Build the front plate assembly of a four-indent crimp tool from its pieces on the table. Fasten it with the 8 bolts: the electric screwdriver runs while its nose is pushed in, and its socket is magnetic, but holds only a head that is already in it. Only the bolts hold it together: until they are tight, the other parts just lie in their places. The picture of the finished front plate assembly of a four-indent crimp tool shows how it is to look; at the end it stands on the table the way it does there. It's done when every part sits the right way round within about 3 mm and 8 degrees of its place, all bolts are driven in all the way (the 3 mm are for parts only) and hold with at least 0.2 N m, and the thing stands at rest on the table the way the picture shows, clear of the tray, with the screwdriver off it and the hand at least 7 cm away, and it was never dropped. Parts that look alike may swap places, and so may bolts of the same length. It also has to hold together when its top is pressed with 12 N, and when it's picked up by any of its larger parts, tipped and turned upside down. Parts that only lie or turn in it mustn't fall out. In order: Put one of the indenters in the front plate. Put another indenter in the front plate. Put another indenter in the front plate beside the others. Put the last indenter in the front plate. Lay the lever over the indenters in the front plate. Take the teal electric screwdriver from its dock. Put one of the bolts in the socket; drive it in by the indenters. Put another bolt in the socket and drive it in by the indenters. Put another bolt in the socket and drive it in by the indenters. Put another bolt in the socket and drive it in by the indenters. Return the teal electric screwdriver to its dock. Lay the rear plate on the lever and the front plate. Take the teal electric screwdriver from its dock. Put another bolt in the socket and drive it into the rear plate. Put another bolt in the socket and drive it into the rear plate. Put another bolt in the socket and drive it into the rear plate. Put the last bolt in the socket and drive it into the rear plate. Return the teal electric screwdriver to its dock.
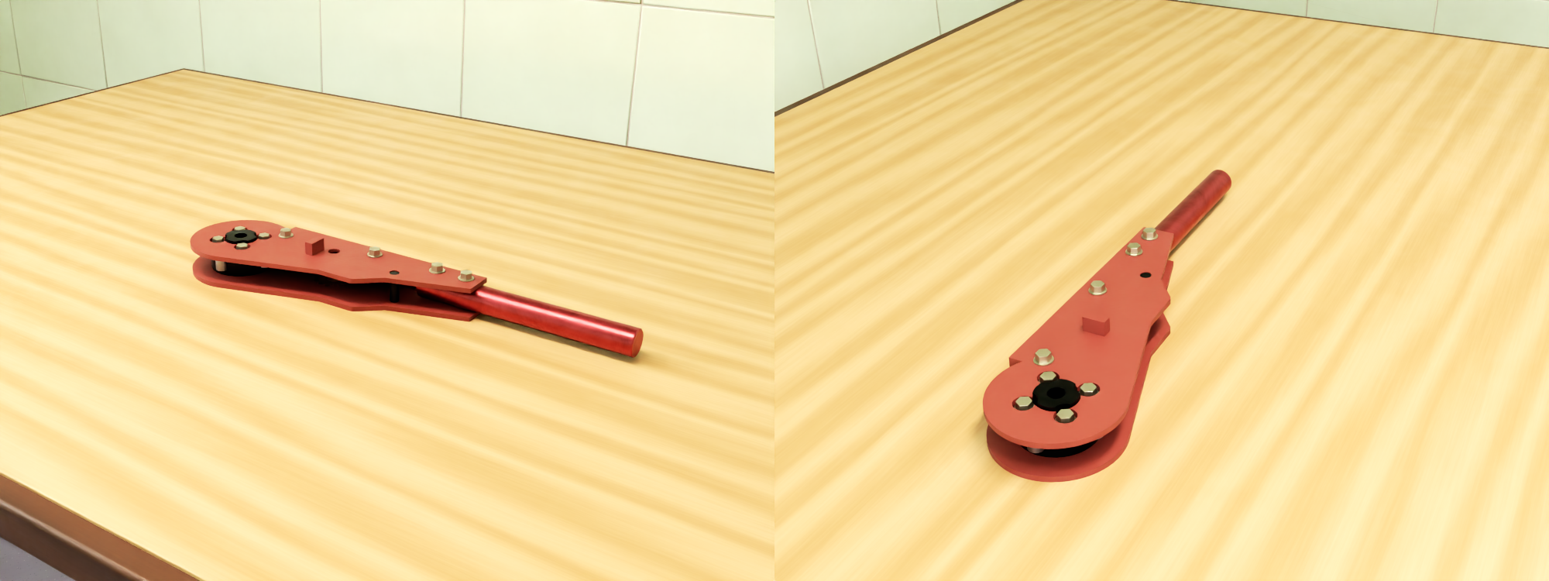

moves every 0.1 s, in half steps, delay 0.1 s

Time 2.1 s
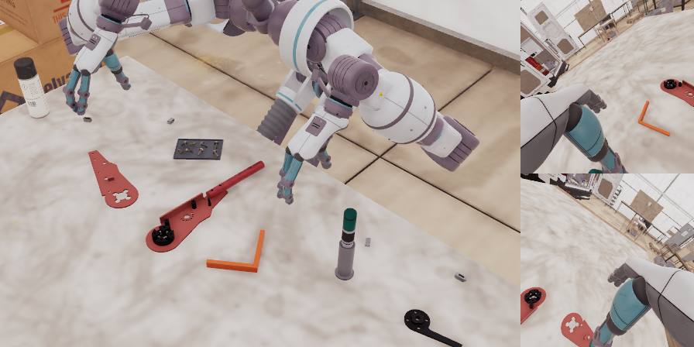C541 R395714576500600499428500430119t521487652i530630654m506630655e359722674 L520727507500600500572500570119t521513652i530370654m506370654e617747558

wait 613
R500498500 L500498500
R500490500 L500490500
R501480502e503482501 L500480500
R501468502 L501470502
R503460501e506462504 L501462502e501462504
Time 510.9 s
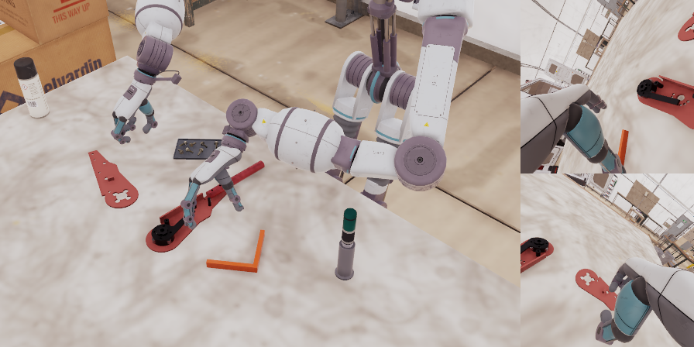C541 R404769603500600500424500435027t524526633i525591635m508554593e432681731 L469768522512584448584519550119t521514652i530371654m506369654e591726514

L599492490463508482500e556478472
L598494488464508484500
L598496486464508484500
L600498488463508482500e559480480
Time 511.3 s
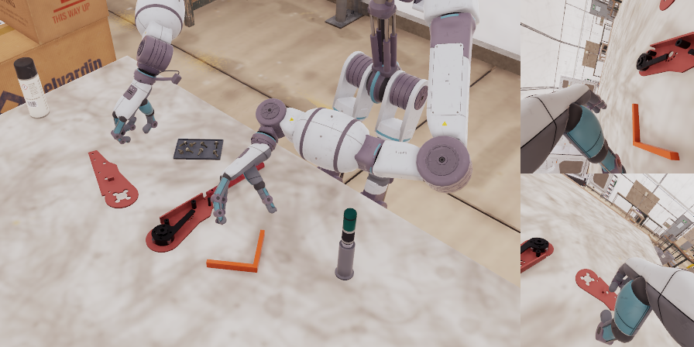C541 R404769603500600500424500435027t524526633i525591635m508554593e432681731 L489766519516567427590521539119t521514652i530371654m506369654e604722509

L601496490463508482500
L600492488463508482500
L601494485464508484500e563474485
L601496483462508484500
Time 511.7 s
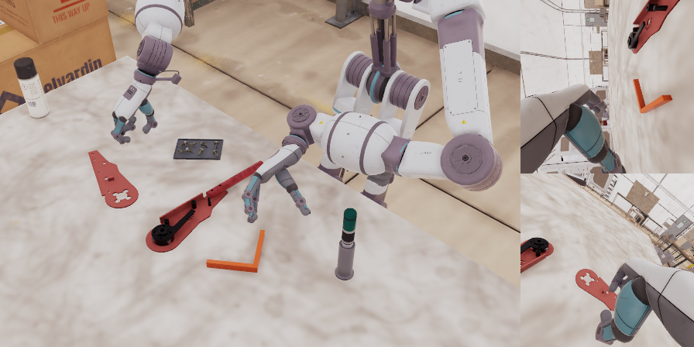C541 R404769603500600500424500435027t524526633i525591635m508554593e432681731 L510764517517545412594519528119t521514652i530371654m506369654e617717505

L602498482462508484500
L601498485464508484500
L599496486464508484500e588484505
L591496487466506485500
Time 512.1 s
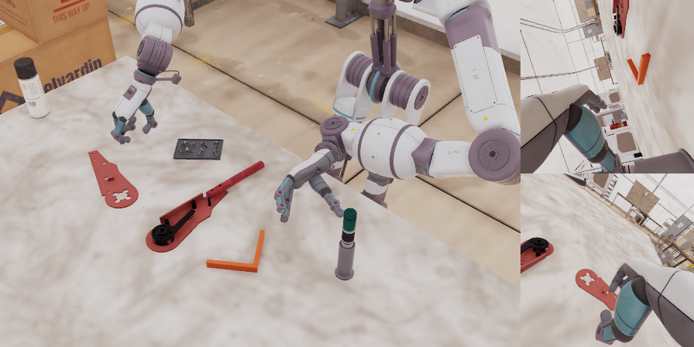C541 R404769603500600500424500435027t524526633i525591635m508554593e432681731 L530762513514520403597514517119t521514652i530371654m506369654e633712504

L581496488469506486500
L560496490477506490500
L543500494485504493500
L522502496492500497500
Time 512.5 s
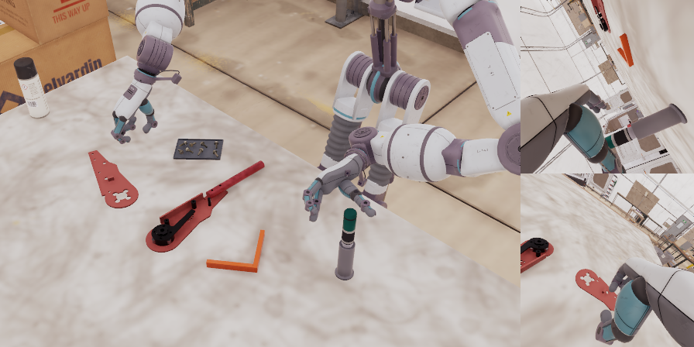C541 R404769603500600500424500435027t524526633i525591635m508554593e432681731 L545760511510500401599508510119t521514652i530371654m506369654e645708505

hold
hold
hold
hold
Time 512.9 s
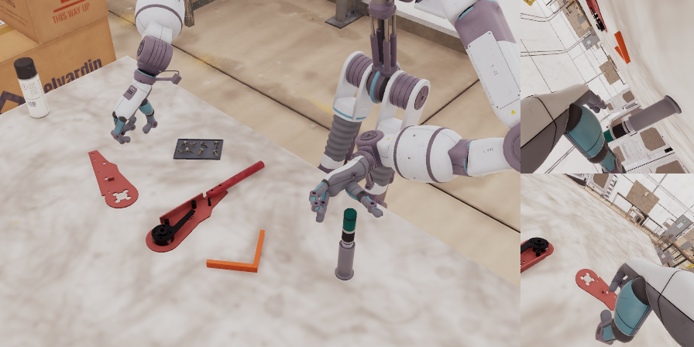C541 R404769603500600500424500435027t524526633i525591635m508554593e432681731 L547760511510498401599508510119t521514652i530371654m506369654e645708505

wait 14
L501500497
L501498487
L503498473
L503498456
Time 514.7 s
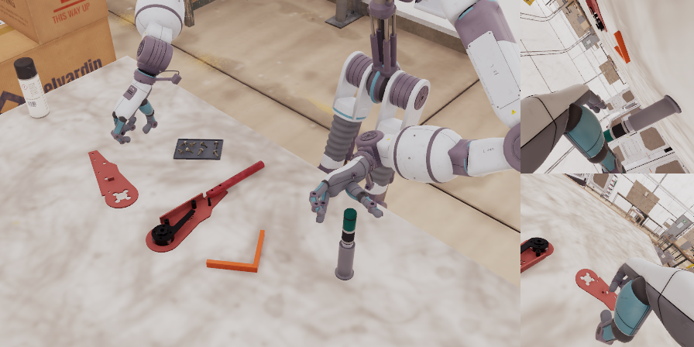C541 R404769603500600500424500435027t524526633i525591635m508554593e432681731 L547760509510498401599508510119t521514652i530371654m506369654e646706504

L504500443e517466489
L508500431
L510498426
L511500427500500500500
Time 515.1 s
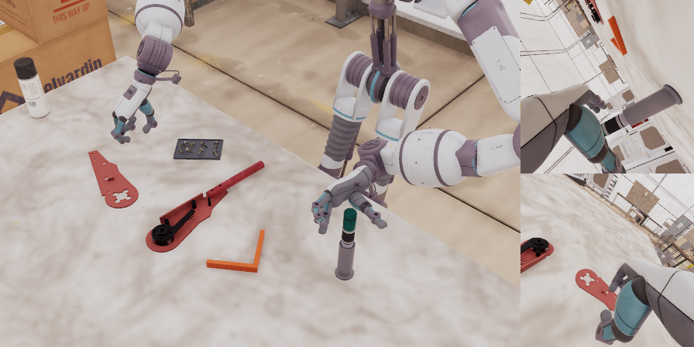C541 R404768603500600500424500435027t524526633i525591635m508554593e432681731 L548759499511497401599508510119t521514652i530371654m506369654e649701503

L509498433
L507498444e514472492
L503498456
L503498469
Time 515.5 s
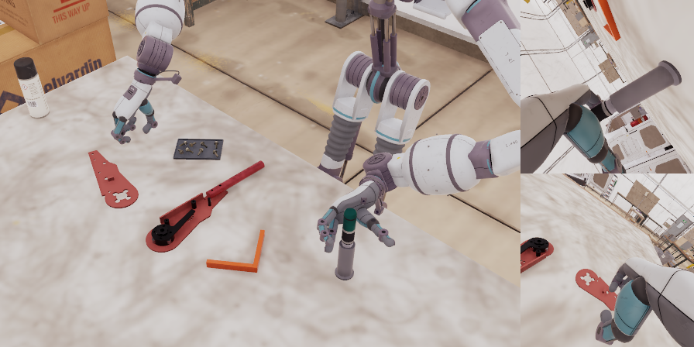C541 R404769603500600500424500435027t524526633i525591635m508554593e432681731 L550759484511497401599508510119t521514652i530371654m506369654e654694501

L502498476
L502498489
hold
hold
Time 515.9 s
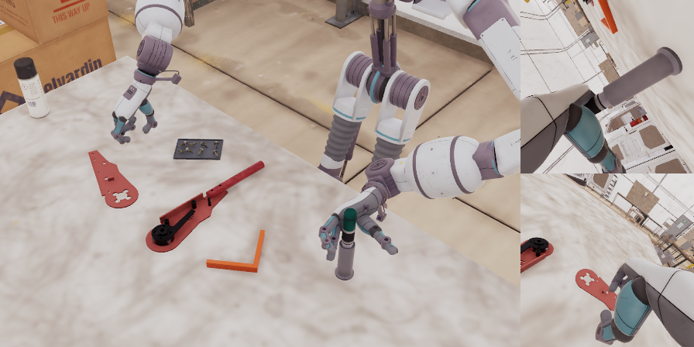C541 R404769603500600500424500435027t524526633i525591635m508554593e432681731 L550759480511497401599508510119t521514652i530371654m506369654e655693501

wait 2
Li500501500
Lt504489503i500524504m500510501
Lt513467505i500563488m501544493
Lt519435494i500574452m502576458
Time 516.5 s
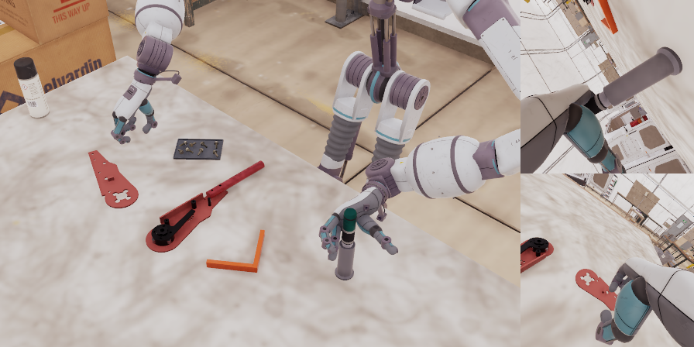C541 R404769603500600500424500435027t524526633i525591635m508554593e432681731 L550759480511497401599508510106t523508653i530389658m506376655e655693501

Lt518426480i501546426m502566431
Lt511444476i500512441m501533442
Lt504470480m500506467
Lt502487490i500497488m500500489
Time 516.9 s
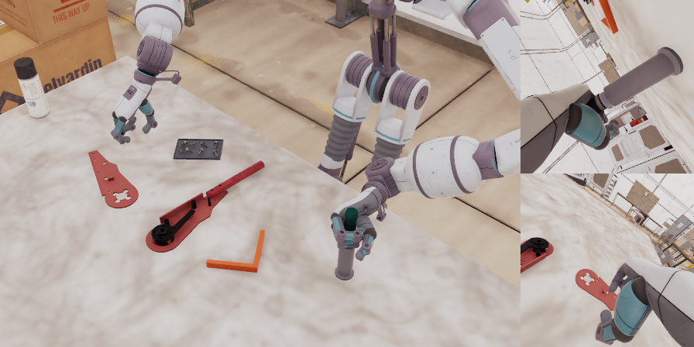C541 R404769603500600500424500435027t524526633i525591635m508554593e432681731 L550759480511497401599508511000t544432637i530450589m508450589e655693501

Lt502492491i500497489m500500493
Lt502492493m500499494
Lt501496496i500496491m500499495
L501502504t500497498i500495491
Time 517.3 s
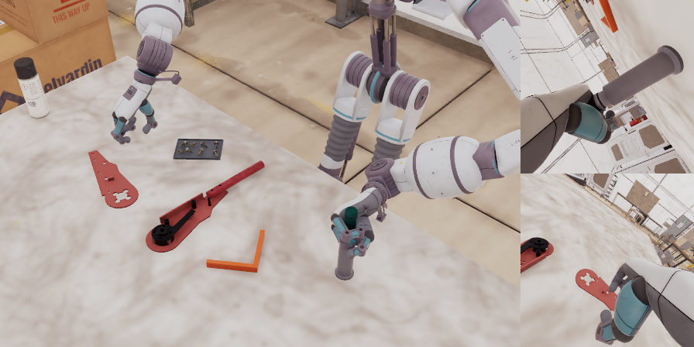C541 R404769603500600500424500435027t524526633i525591635m508554593e432681731 L550759480511498401599508511000t546426629i530451584m507451581e655693501

L501502502t500496498i500495491m500498496
L501502497i500494491
L501502497i501493491m500497497
L503500497
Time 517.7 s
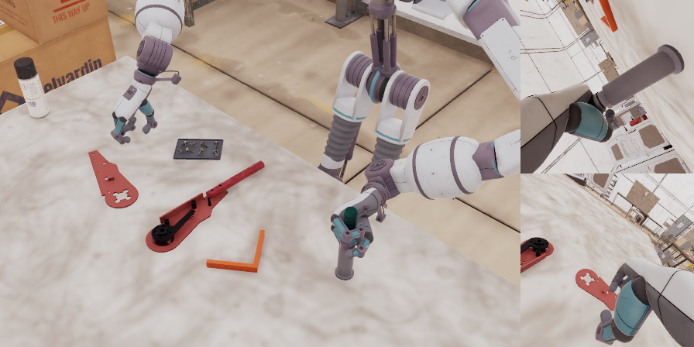C541 R404769603500600500424500435027t524526633i525591635m508554593e432681731 L550759479511498401599508511000t547425629i529451582m507452580e655693501

Lt499496497i501492491m500496497
L502498499
L502488499i501491491m500496498
L502476499
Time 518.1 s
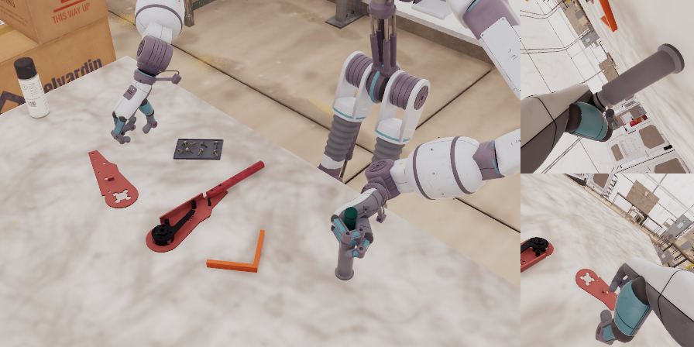C541 R404769603500600500424500435027t524526633i525591635m508554593e432681731 L550759479511498401599508511000t547424628i529451581m507451579e655692501

L502462499m501495498
L502452499
L500438500e520464497
L498426501m500495498
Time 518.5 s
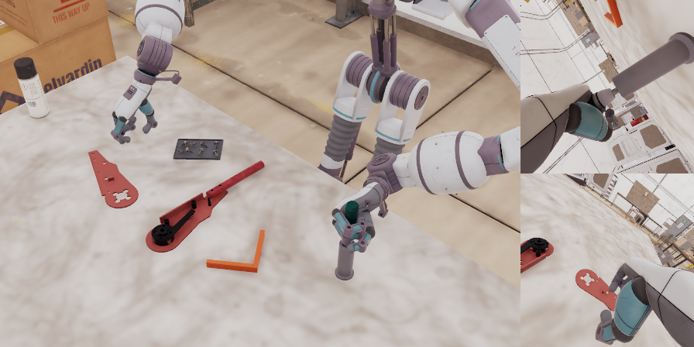C541 R404769603500600500424500435027t524526633i525591635m508554593e432681731 L550751479511497401599508510000t547424628i530451581m508451580e659687501

L499416498
L502418499
L502422499
L502434499
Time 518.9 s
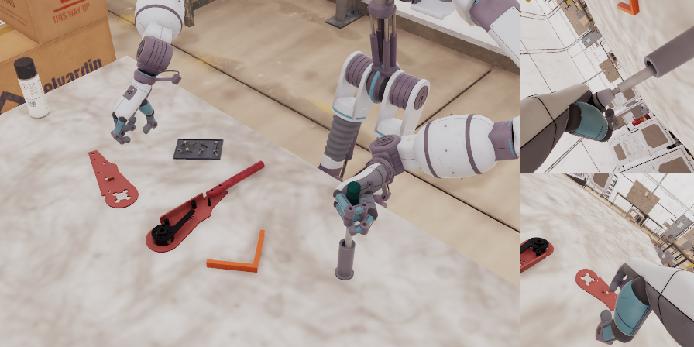C541 R404769603500600500424500435027t524526633i525591635m508554593e432681731 L550734478510497401599508510000t547424628i529451581m508451580e665679502

L500452500
L500470500e506482498
L498486501m500495497
hold
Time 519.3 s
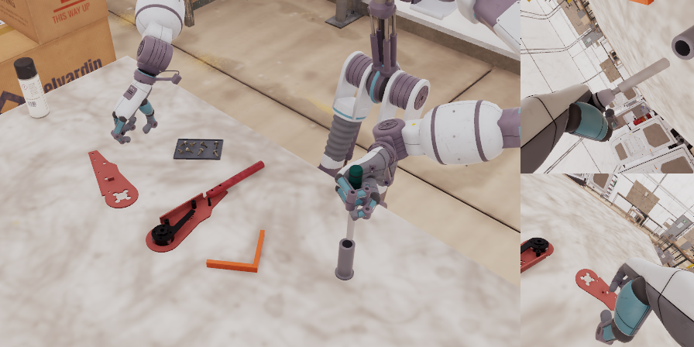C541 R404769603500600500424500435027t524526633i525591635m508554593e432681731 L550726478510497401599508510000t547424628i529451581m508451580e667676502

Lm500494497
hold
hold
hold
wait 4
